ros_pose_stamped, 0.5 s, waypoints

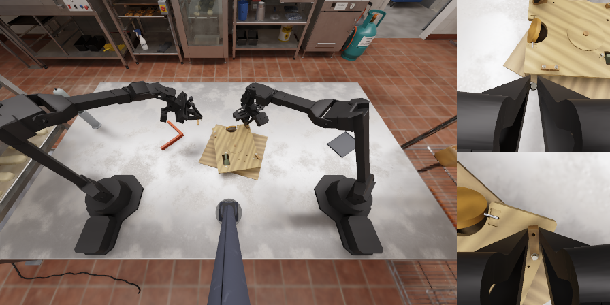R 419 -90 813, 0 0 -100, 51 -86 0, 9. L 387 132 898, 8 -64 -77, -99 -15 2, 6. Head 0 60. Camera -93 0 1412, 50 0 -87, 0 -100 0
right_pose: {position: {x: 0.4194, y: -0.0897, z: 0.8133}, orientation: {x: -0.965, y: -0.263, z: -0.002, w: 0.001}}
right_gripper: {position: 0.0085}
left_pose: {position: {x: 0.3872, y: 0.1316, z: 0.8975}, orientation: {x: 0.716, y: -0.609, z: 0.253, w: 0.229}}
left_gripper: {position: 0.0061}
head: {pan: 0.001, tilt: 1.046}

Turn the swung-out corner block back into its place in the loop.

right_pose: {position: {x: 0.4194, y: -0.0898, z: 0.8133}, orientation: {x: -0.965, y: -0.264, z: -0.002, w: 0.001}}
right_gripper: {position: 0.0000}
left_pose: {position: {x: 0.3872, y: 0.1315, z: 0.8973}, orientation: {x: 0.716, y: -0.609, z: 0.253, w: 0.228}}
left_gripper: {position: 0.0000}
